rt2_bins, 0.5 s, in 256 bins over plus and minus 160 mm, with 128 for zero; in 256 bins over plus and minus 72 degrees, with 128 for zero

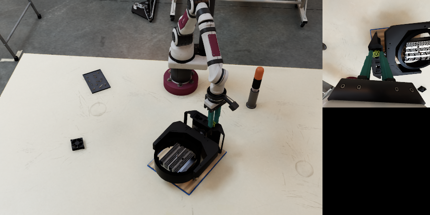R 383 143 166, 0 3 -100, 69 -72 -2, 20. Camera 1338 30 1267, -68 -6 -73, -9 100 0

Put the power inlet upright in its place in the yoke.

0 128 128 124 128 128 128 212
